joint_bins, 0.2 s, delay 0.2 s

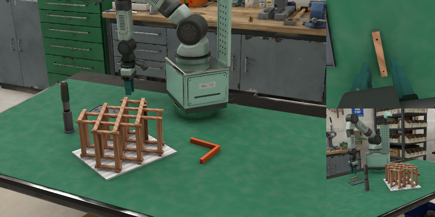R joints 38 46 0 136 -1 -1 -6, 251 -226 60, 1 0 -100, -52 -85 0, 34. Camera 739 1894 896, -27 -88 -40, -95 31 -3

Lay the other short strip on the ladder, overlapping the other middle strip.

128 139 128 124 128 121 128 79
